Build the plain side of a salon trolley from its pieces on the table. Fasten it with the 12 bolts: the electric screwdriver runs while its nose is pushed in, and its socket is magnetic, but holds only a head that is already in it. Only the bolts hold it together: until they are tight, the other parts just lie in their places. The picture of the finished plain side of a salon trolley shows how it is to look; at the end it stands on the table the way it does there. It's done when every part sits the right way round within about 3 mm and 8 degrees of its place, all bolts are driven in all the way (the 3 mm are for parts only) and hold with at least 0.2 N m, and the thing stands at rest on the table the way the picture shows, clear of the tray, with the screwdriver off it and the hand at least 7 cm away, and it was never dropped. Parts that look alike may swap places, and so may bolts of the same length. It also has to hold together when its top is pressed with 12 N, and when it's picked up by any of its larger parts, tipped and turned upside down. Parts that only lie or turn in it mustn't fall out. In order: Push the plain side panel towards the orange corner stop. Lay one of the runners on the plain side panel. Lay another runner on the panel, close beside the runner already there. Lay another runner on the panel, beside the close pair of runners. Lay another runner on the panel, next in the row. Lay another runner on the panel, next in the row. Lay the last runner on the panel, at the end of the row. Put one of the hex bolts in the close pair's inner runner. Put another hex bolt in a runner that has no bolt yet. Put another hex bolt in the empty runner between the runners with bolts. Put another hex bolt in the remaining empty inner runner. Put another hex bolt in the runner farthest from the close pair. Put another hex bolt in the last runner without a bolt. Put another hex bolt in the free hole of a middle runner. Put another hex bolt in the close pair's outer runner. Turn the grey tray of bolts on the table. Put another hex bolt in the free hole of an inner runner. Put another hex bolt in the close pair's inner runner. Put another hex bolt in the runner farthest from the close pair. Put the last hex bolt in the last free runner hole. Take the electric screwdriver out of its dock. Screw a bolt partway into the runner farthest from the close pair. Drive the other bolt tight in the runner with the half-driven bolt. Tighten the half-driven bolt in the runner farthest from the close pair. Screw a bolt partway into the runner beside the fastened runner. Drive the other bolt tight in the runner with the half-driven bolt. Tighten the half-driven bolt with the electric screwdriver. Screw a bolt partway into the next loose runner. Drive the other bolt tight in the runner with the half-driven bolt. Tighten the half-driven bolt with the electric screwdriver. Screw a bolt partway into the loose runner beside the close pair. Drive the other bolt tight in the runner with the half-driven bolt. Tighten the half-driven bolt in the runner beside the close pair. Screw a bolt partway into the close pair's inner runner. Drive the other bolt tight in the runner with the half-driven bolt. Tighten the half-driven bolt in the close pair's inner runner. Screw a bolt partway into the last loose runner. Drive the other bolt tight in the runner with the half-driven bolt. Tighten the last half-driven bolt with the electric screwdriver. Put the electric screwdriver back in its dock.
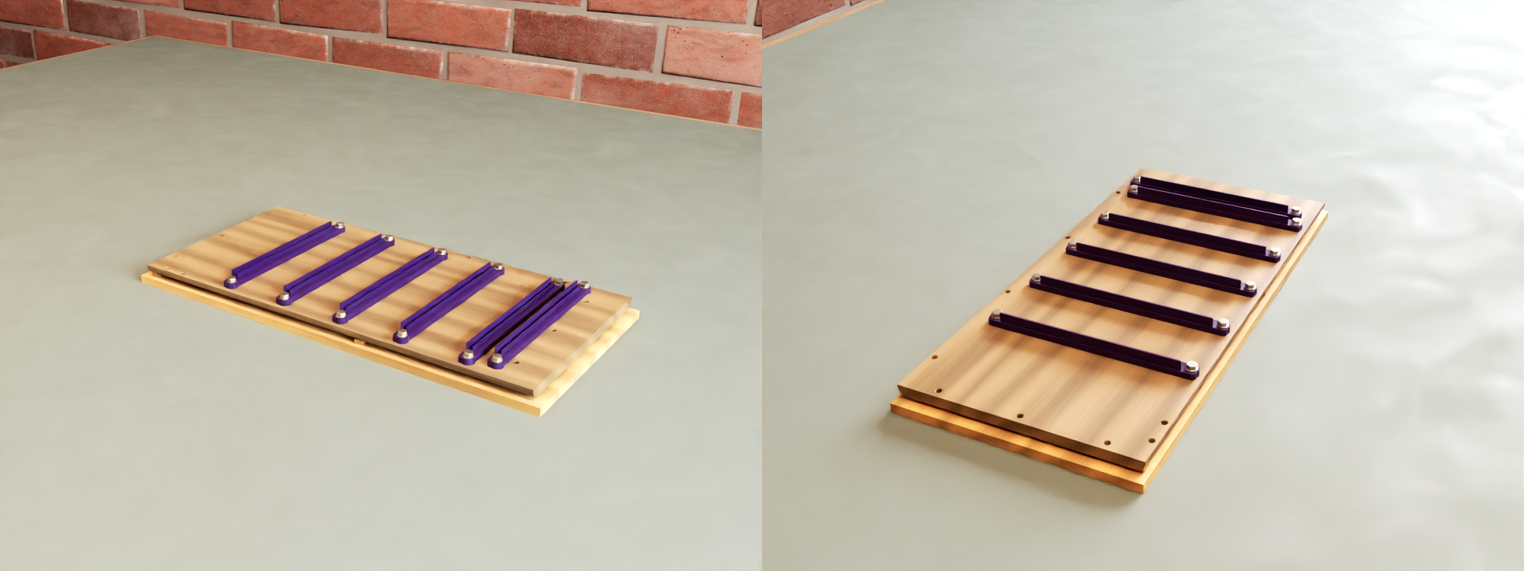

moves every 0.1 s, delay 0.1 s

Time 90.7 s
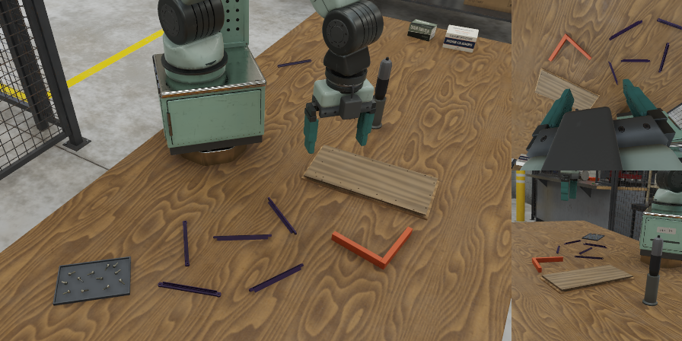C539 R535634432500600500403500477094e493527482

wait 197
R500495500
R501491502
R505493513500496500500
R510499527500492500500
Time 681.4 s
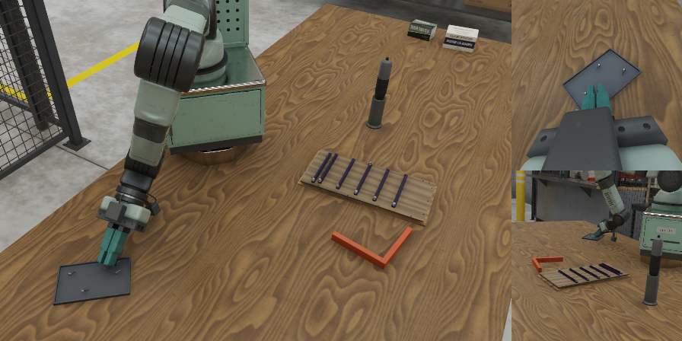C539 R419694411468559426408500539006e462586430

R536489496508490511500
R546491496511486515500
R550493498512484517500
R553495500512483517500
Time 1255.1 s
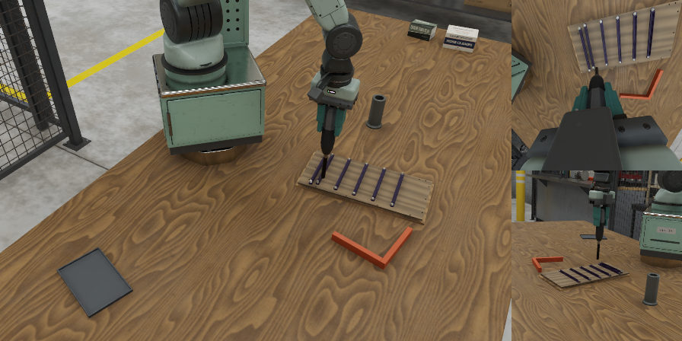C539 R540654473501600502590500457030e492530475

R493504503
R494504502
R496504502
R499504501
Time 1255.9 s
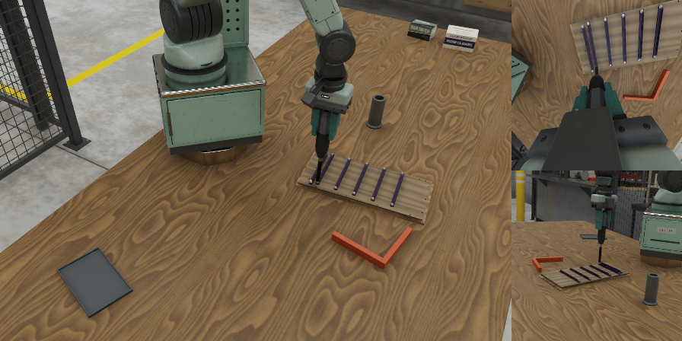C539 R538658475501600502590500457030e493531475

R500505500
hold
hold
R500502500
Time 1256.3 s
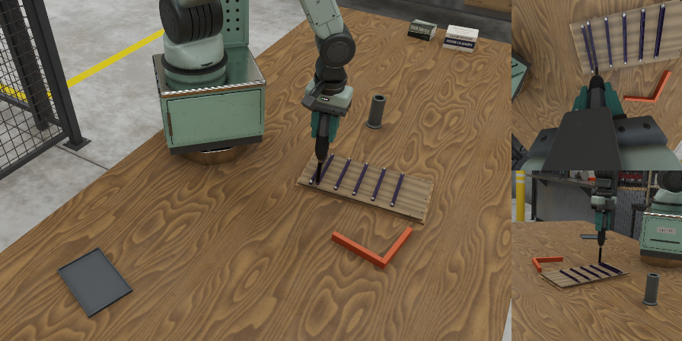C539 R538660475501600502590500457030e494531475

R500503500
hold
R499503500
hold
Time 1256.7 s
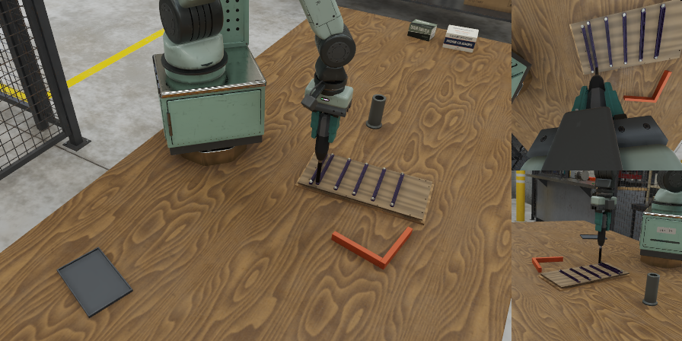C539 R538660475501600502590500457030e494532475

R500503500
R500503500
hold
hold
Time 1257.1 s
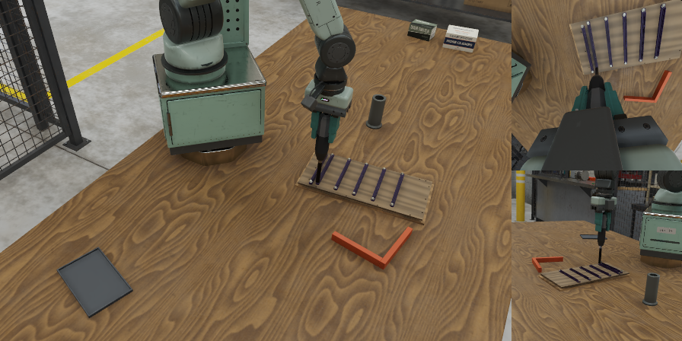C539 R538660475501600502590500457030e495532475

R500503500
R500504500
hold
hold
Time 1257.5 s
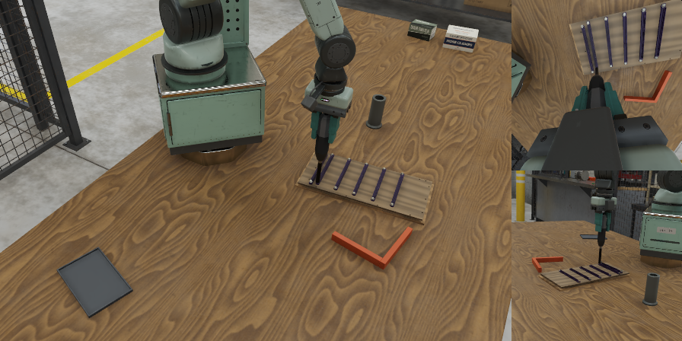C539 R538660475501600502590500457030e495532474

hold
hold
R499503500
hold
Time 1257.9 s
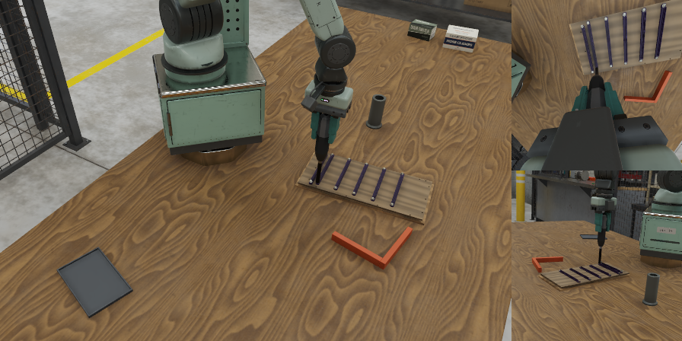C539 R538660475501600502590500457030e495532474

R500504500
hold
hold
R499503500
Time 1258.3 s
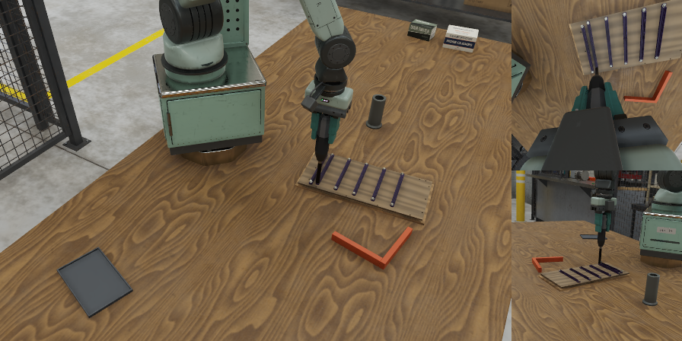C539 R538661475501600502590501457030e495532474

hold
hold
R500504500
hold
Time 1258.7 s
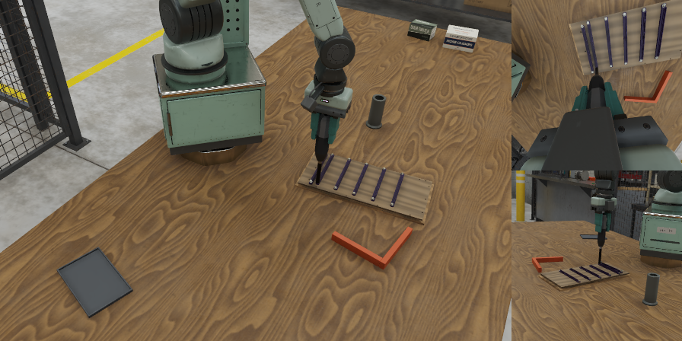C539 R538661475501600502590500457030e495532474

hold
hold
hold
hold
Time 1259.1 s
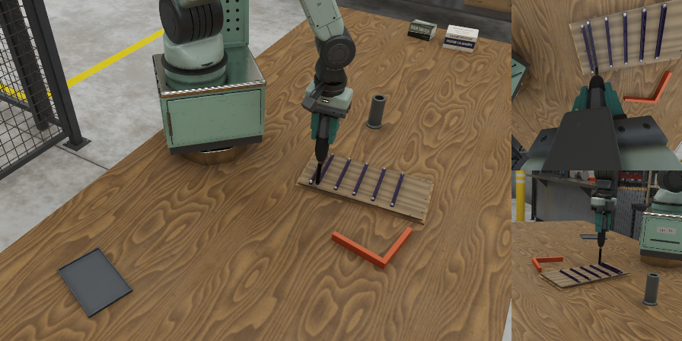C539 R538661475501600502590500457030e495532474

hold
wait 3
R501503498501500501500
R506503494505500505500
R510503489509500508500
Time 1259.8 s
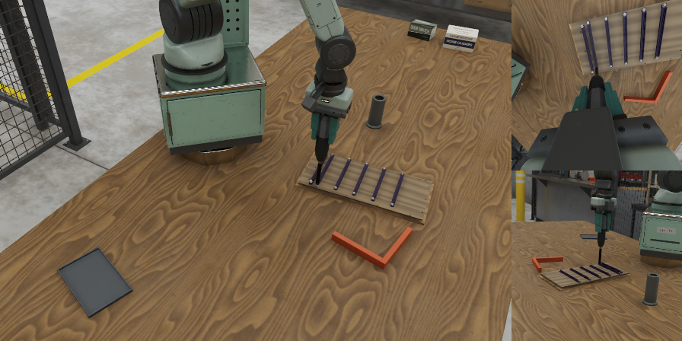C539 R538661474499600504590503458030e495534471

R513504485511500510500
R515505483513501512500
R516507483513501512500
R514507485512500511500
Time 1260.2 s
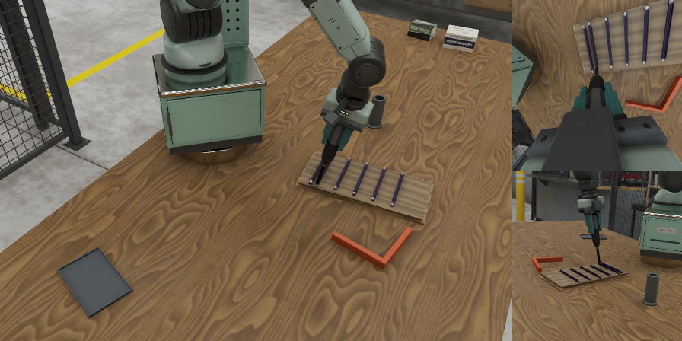C539 R544661469484597520588524459030e497545460

R509506490508500507500
R504504495504500503500
R502502498
R501500500
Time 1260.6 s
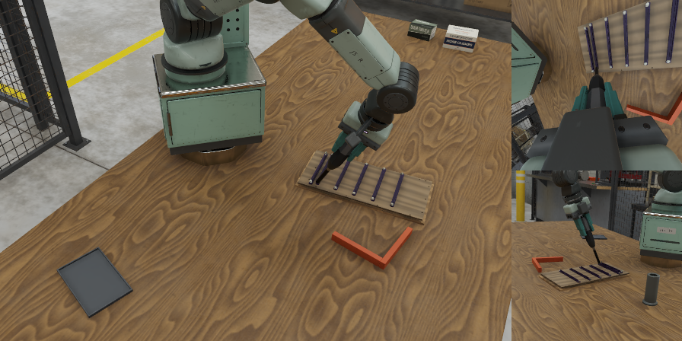C539 R548663464472590534584540463030e503557453

R500497500
R499493501499500499500
R497489504497500497500
R491488506495500493500
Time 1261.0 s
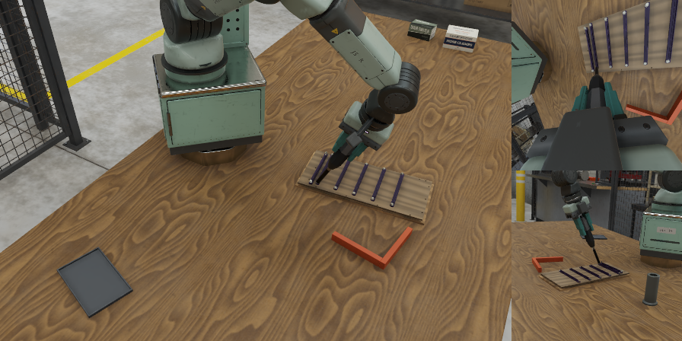C539 R547661464473591532585538463030e501554454

R479490506496501489500
R470491505497502486500
R466493506498502485500
R469495505498502487500
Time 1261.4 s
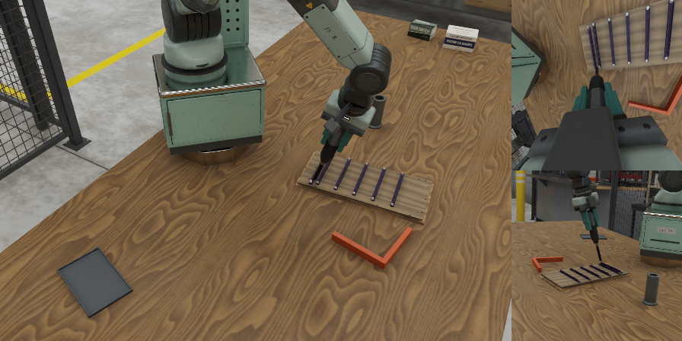C539 R540658466487595527589523460030e490544457

R482497503499501493500
hold
hold
hold
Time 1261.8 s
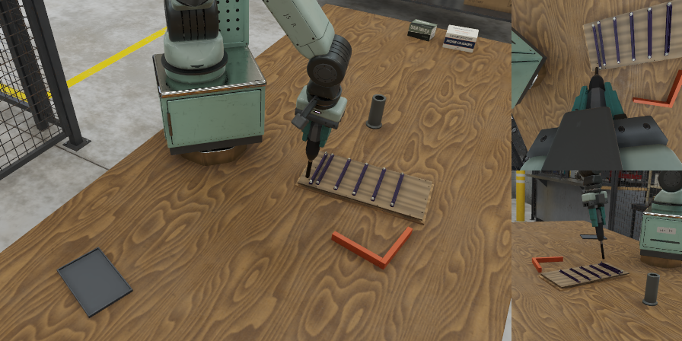C539 R532657468499597525590511458030e480538459

hold
hold
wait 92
R500500499500500499500
hold
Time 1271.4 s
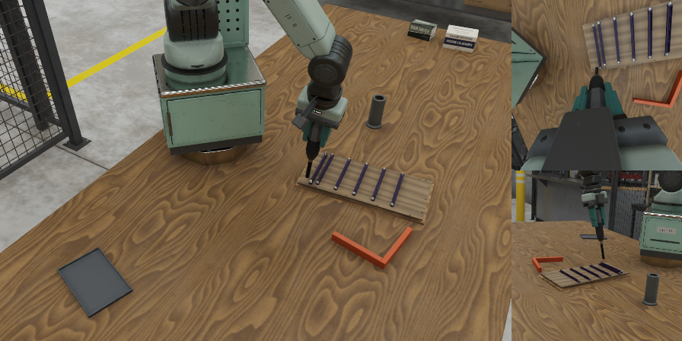C539 R532657468500597525590511458030e480538459

R501500499500500499500
R501500499
R501501499500500499500
hold
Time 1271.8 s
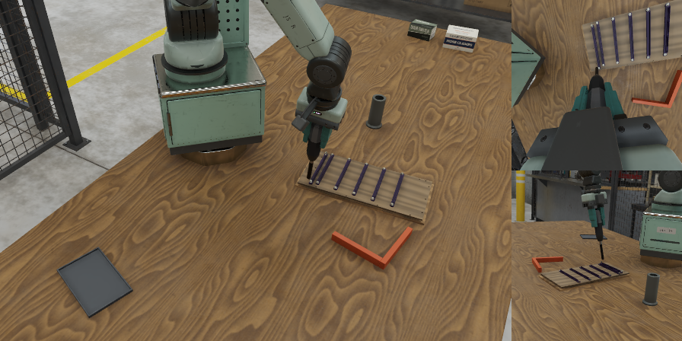C539 R532657468501597525590510458030e479538459

R500500498500500499500
R501500498499500498500
R501500498
R500500499500500499500
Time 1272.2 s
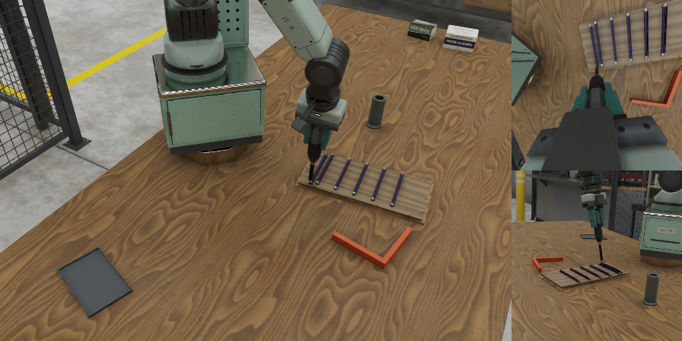C539 R532658467503597524591508458030e479538459

R500501499
R500502500
R500502500
R500502501499500500500
